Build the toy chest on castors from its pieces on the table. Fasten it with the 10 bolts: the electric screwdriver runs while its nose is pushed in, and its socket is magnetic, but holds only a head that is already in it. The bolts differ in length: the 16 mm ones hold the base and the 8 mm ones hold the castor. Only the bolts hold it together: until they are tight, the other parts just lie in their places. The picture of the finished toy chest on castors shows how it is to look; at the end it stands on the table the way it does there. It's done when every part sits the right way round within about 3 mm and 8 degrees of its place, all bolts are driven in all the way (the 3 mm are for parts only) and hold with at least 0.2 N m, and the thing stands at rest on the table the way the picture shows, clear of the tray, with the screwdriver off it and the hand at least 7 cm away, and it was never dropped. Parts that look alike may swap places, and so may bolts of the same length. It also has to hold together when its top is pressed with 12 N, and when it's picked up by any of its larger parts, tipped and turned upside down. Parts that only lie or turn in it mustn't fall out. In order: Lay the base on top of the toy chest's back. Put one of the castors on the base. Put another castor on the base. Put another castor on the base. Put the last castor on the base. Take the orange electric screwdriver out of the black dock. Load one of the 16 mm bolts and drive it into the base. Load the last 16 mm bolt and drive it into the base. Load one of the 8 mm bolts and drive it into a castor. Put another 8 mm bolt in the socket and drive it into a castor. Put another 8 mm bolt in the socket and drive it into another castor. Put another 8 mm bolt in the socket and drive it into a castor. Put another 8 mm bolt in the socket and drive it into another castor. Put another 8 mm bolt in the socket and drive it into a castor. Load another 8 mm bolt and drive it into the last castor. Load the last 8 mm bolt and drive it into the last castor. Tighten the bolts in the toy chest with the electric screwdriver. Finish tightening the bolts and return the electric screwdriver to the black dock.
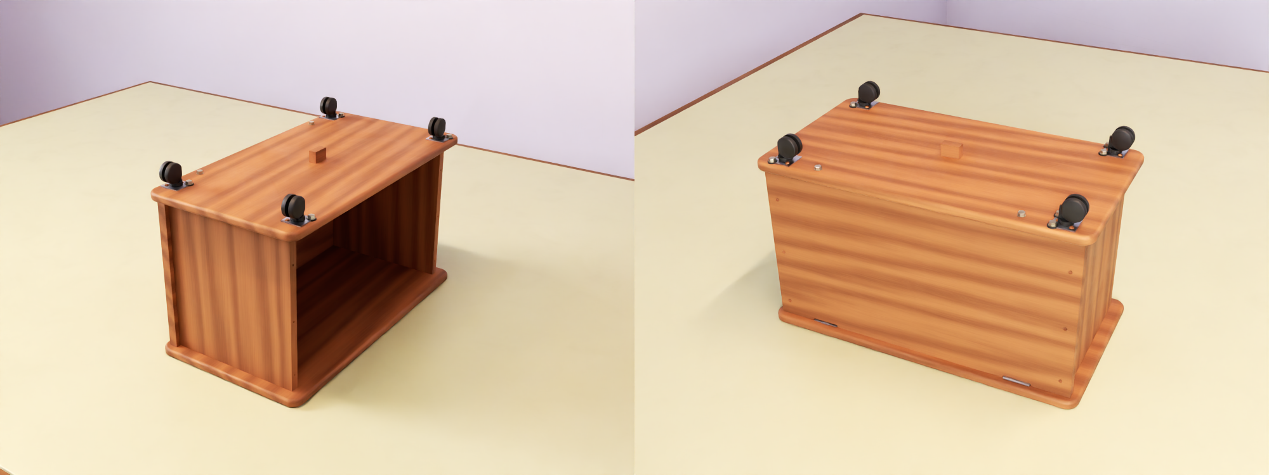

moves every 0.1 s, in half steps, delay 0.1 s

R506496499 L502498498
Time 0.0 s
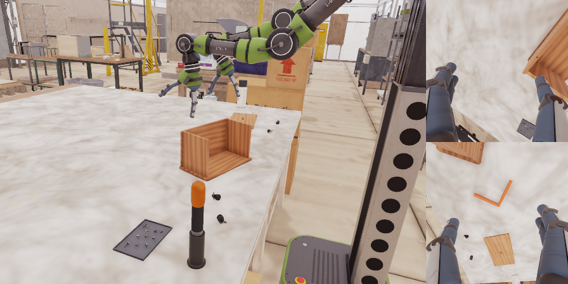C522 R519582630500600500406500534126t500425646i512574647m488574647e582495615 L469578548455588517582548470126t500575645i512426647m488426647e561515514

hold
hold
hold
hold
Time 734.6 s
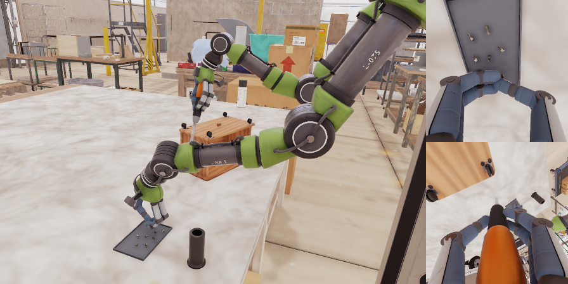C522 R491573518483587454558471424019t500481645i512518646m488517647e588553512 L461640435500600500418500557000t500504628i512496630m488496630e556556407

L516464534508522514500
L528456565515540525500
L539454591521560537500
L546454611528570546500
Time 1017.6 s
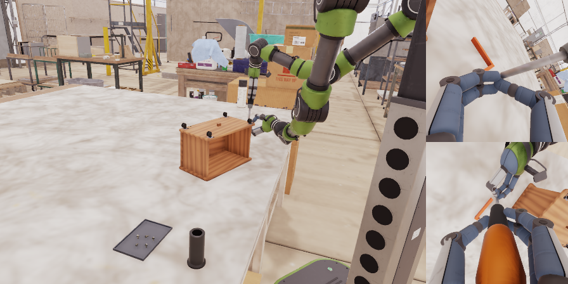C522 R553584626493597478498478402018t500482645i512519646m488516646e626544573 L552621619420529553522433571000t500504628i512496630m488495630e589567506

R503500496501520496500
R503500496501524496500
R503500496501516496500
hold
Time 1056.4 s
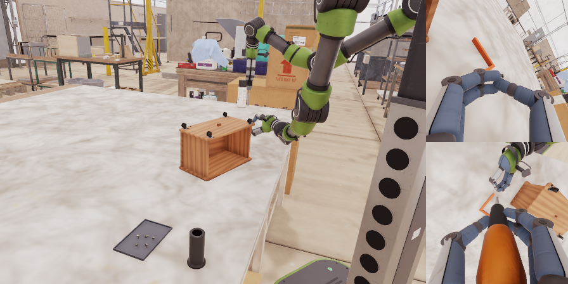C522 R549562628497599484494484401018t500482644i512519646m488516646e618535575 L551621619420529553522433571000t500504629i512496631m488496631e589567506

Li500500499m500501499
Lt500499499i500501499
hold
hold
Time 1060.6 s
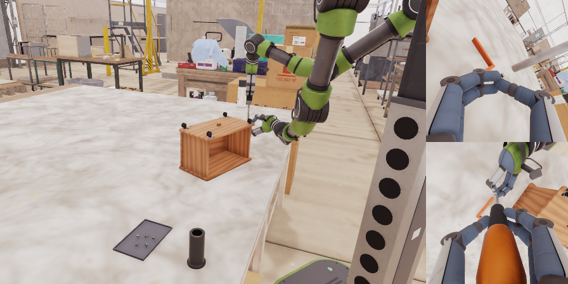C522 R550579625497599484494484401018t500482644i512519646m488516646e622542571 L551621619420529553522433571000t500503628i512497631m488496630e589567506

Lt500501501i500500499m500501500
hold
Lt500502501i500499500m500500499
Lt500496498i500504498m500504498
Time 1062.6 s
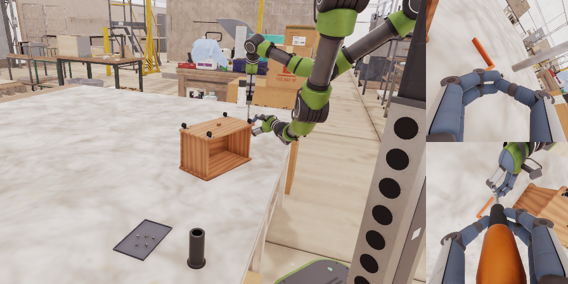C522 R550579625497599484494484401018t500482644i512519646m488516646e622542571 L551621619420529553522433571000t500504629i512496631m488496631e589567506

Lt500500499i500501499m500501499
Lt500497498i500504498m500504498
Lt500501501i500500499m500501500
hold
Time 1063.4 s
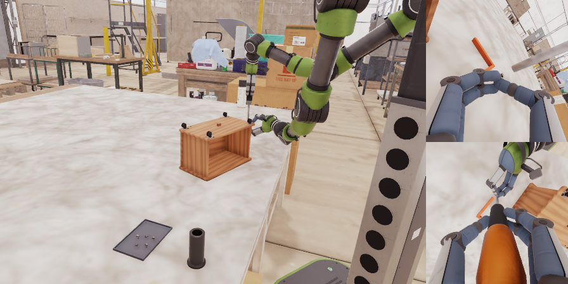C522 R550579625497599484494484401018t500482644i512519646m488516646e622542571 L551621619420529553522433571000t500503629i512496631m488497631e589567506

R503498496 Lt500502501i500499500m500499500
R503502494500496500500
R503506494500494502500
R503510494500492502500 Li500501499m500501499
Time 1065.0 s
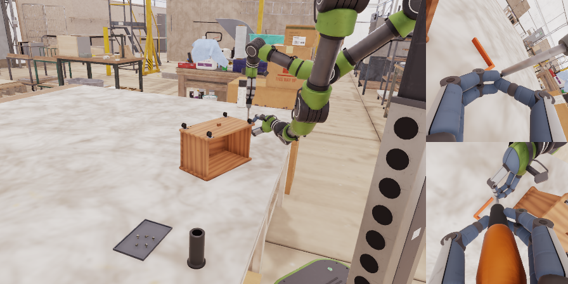C522 R550584624497599484499484401018t500482644i512519646m488516646e624544570 L552621619420529553522433571000t500504629i512495631m488496631e589567506

R505496497500484502500 Lt500496498i500505498m500504498
R506498501500502500500
R504498503500516498500
R500498502500500500500 Lt500502501i500499500m500499500
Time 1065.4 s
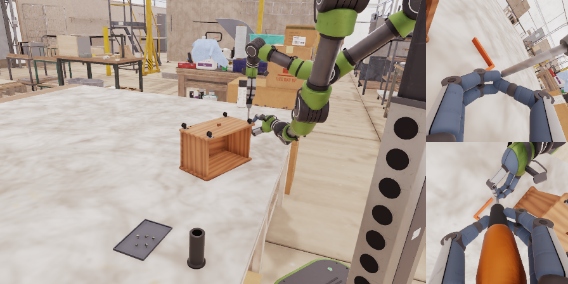C522 R551584624497599484499484401018t500482644i512519646m488516646e624544570 L551621619420529553522433571000t500503629i512497631m488497631e589567506

R496496499502480502500
R498498498500494502500
R503498496500512500500 L502496498t500499500i500501499m500501499
R505500495500508500500 Lt500499499m500502499
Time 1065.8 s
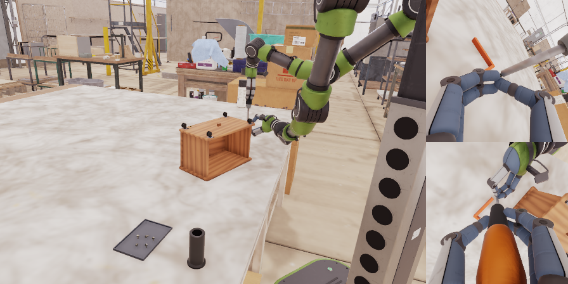C522 R550584624497599484501484401018t500482644i512519646m488516646e624544570 L551621619420529553522433571000t500505629i512496631m488495631e589567506

R503498496502494502500 Lt500496498i500505498m500505498
hold
R500498498 L502500498
R502500498500498500500
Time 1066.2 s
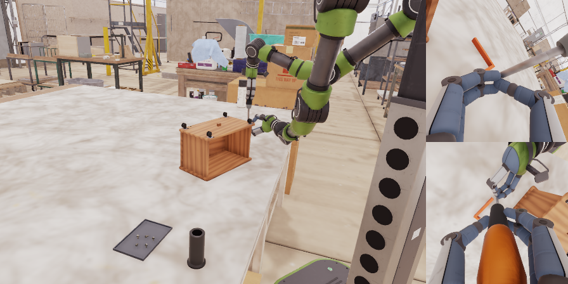C522 R550584624497599485501485401018t500482644i512519646m488516646e624544570 L552621619420529553522433571000t500504629i512497631m488497631e589567506

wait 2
L500496498
Li500503498
Lt500497499m500503499
Lt500498499i500502498m500502499
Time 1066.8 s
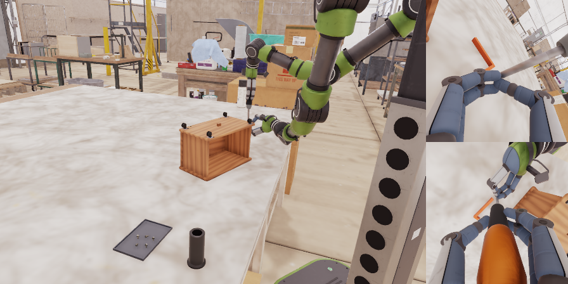C522 R550584624497599485502485401018t500482644i512519646m488516646e624544570 L551621619420529553522433571000t500503629i512497631m488497631e589567506

L500500498
L502502498
L501504496
L501508496
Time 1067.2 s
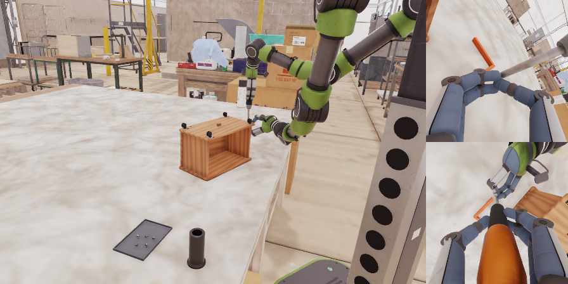C522 R550585624497599484502484401018t500482644i512519646m488516646e624544570 L551621619420529553522433571000t500503629i512497631m488497631e589567506

L501512496t500499500i500502499
R500494498 L500514498m500502499
L500512498
L500508498
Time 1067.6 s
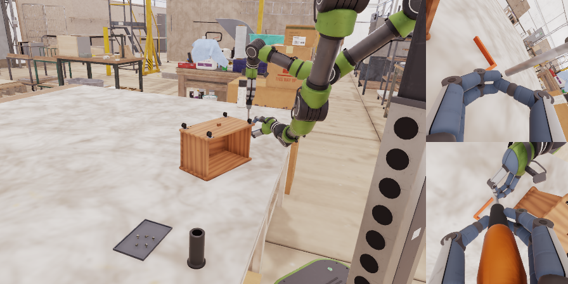C522 R550585624497599485502485401018t500482644i512519646m488516646e624544570 L551623619420529553522433571000t500503629i512497631m488497631e589566508

hold
L501500496
hold
hold
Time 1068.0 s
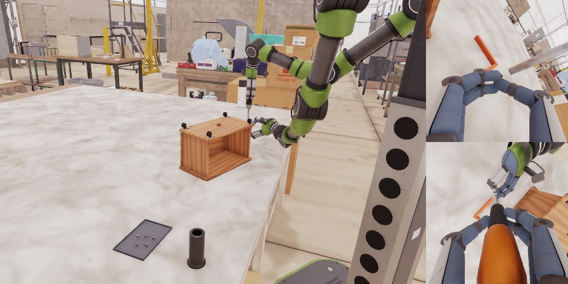C522 R550584624497599485502485401018t500482644i512519646m488516646e624544570 L551624618420529553522433571000t500503629i512497631m488497631e589566509

hold
R502496498
hold
hold
Ri500482493
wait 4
R500492498
R496482499
R492474500
R491470502
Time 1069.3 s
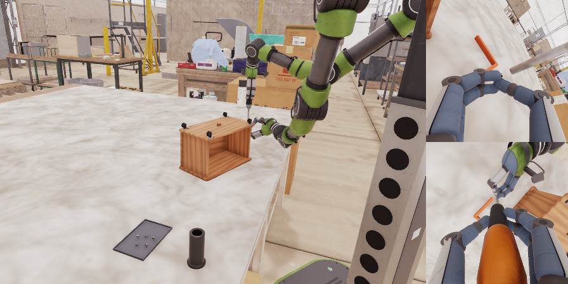C522 R550584624497599485502485401018t500482644i512519646m488516646e624544570 L551624618420529553522433571000t500503629i512497631m488497631e589566509

R493472503
hold
R500488500
hold
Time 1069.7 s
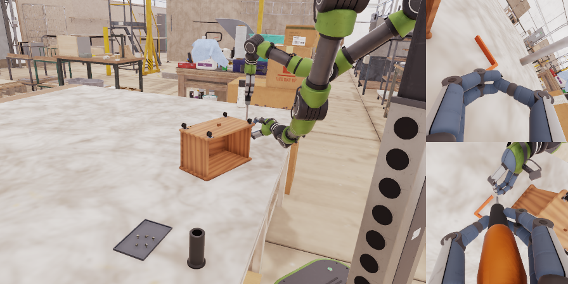C522 R548580625497599485502485401018t500482644i512519646m488516646e622542571 L551624618420529553522433571000t500503629i512497631m488497631e589566509

hold
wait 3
L502496498t500498499i500502498m500503498
L502490500t500497498i500503498
L504484501t500502500i500499499m500499499
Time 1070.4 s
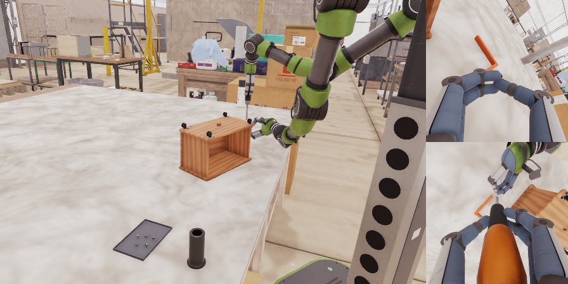C522 R548579625497599485502485401018t500482644i512519646m488516646e622542571 L551624618420529553522433571000t500503629i512497631m488497631e589566509

L504478503
L504478501
L504484501t500496498i500504498m500504498
Lt500498499i500502499m500502499
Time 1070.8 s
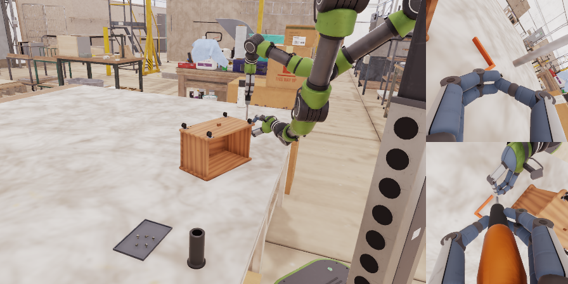C522 R548579625497599485502485401018t500482644i512519646m488516646e622542571 L552621619420529553522433571000t500505629i512496631m488496631e589567507

Lt500496499i500504499m500504499
hold
hold
Lt500502501i500499500m500499500
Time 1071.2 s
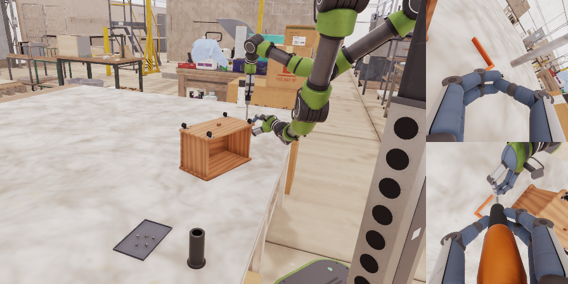C522 R548579625497599485502485401018t500482644i512519646m488516646e622542571 L552621619420529553522433571000t500503629i512497631m488497631e589567506

Li500499499
hold
Lt500501500
Lt500500499m500501499
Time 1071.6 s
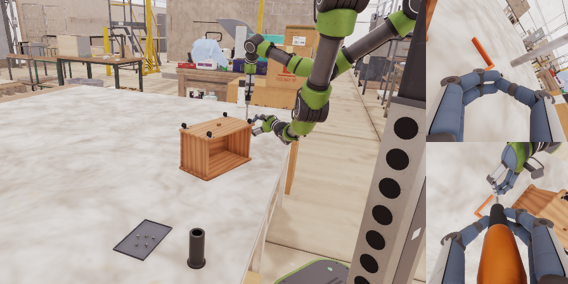C522 R548579625497599485502485401018t500482644i512519646m488516646e622542571 L552621619420529553522433571000t500505630i512496631m488495631e589567506

Lt500495498i500504498m500505498
hold
hold
Lt500502501i500499500m500499500
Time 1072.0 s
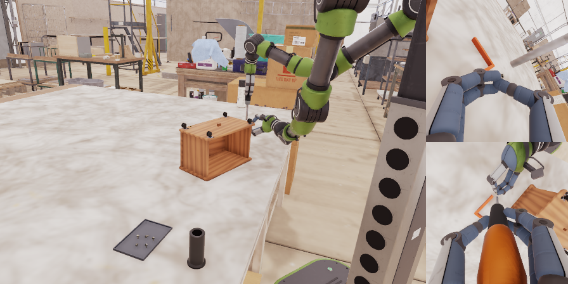C522 R548579625497599485502485401018t500482644i512519646m488516646e622542571 L552621619420529553522433571000t500503629i512497631m488497631e589567506

hold
hold
Lm500501499
Lt500500499i500501499
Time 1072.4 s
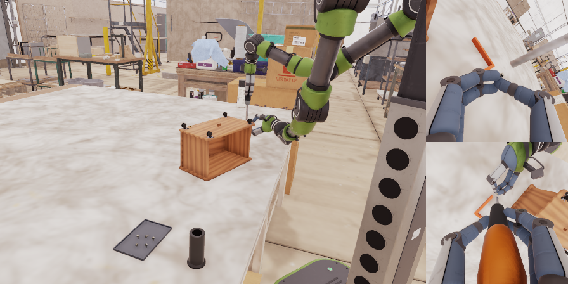C522 R548579625497599485502485401018t500482644i512519646m488516646e622542571 L552621619420529553522433571000t500505630i512496631m488495631e589567506

hold
Lt500499499
Li500502499m500502499
hold
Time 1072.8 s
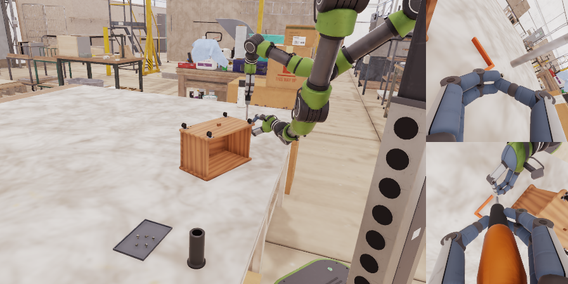C522 R548579625497599485502485401018t500482644i512519646m488516646e622542571 L552621619420529553522433571000t500504629i512496631m488496631e589567506

Lt500496498i500504498m500504498
hold
Lt500496499
Lt500501501i500499500m500500499
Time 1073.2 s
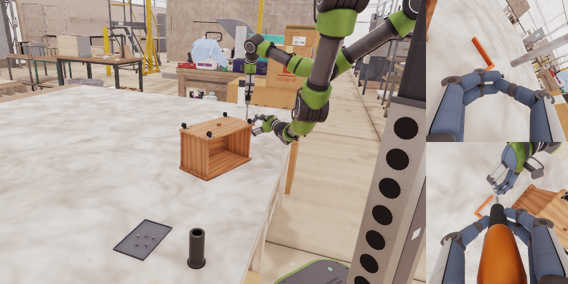C522 R548579625497599485502485401018t500482644i512519646m488516646e622542571 L552621619420529553522433571000t500503628i512497631m488497630e589567506

hold
Lm500500499
Lt500496498i500504498m500504498
Lt500499500i500501499m500501500
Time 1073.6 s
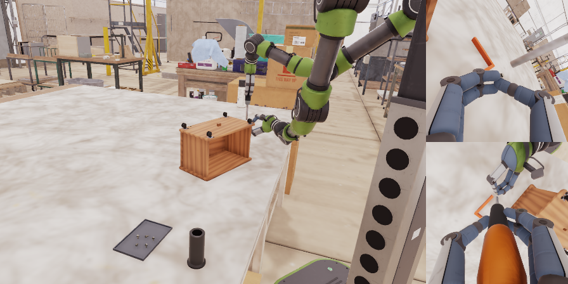C522 R548579625497599485502485401018t500482644i512519646m488516646e622542571 L552621619420529553522433571000t500504629i512496631m488496630e589567506

Lt500496499i500504498m500504499
Lt500501501i500500499m500501500
Lt500502501
Lm500500499
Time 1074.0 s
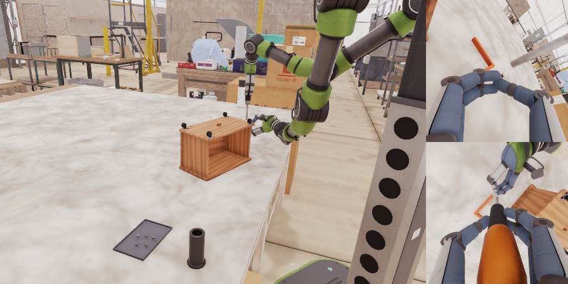C522 R548579625497599485502485401018t500482644i512519646m488516646e622542571 L552621619420529553522433571000t500503629i512496631m488496631e589567506

Lt500496498i500504498m500504498
hold
hold
Lt500502501i500499500m500499500
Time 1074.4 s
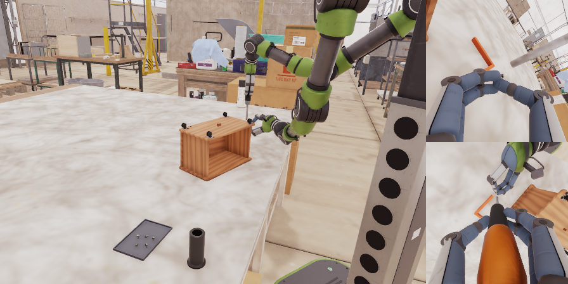C522 R548579625497599485502485401018t500482644i512519646m488516646e622542571 L552621619420529553522433571000t500503629i512497631m488496631e589567506

hold
hold
Lt500501500i500501499m500501499
hold
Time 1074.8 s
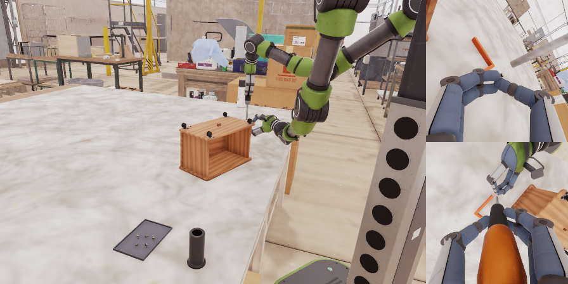C522 R548579625497599485502485401018t500482644i512519646m488516646e622542571 L552621619420529553522433571000t500504629i512496631m488495631e589567506

Lt500499499m500502499
hold
hold
hold
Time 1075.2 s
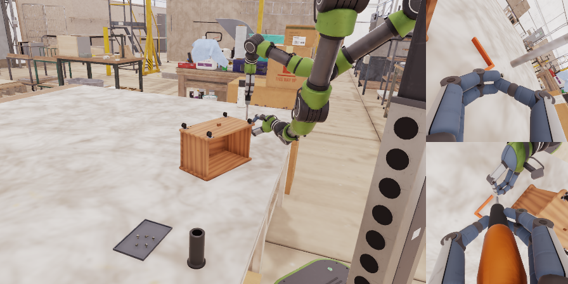C522 R548579625497599485502485401018t500482644i512519646m488516646e622542571 L552621619420529553522433571000t500504629i512496631m488496631e589567506

hold
hold
hold
Rt500520492
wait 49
R507500497500502500500
R511506496500504500500
R515510495500508500500
R517512495500508500500
